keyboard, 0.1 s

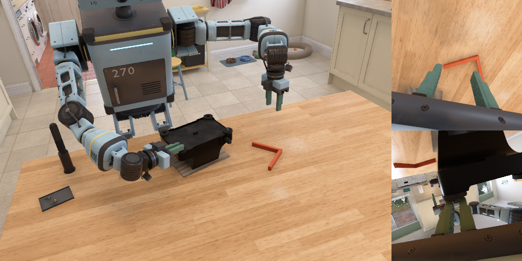R -110 642 918, 67 18 72, -73 0 69, 11. L 272 598 1111, 1 100 0, 46 0 -89, 51. Base. Camera 1550, -4 53 85, 100 7 0

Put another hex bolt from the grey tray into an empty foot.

R> f1 x11
